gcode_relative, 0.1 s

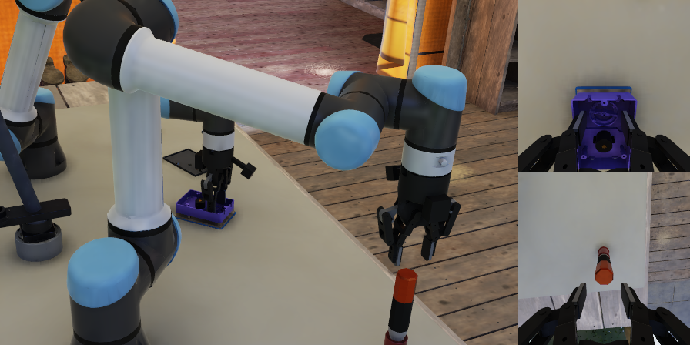R 510 -647 282, 0 0 -100, 99 -10 0, 50. L 425 -8 51, -2 -1 -100, -72 -69 2, 49. Camera -117 -1371 876, 39 80 -45, 91 -41 4

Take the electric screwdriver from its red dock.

T2 G91 G1 X0.2 Y0.0 Z6.0
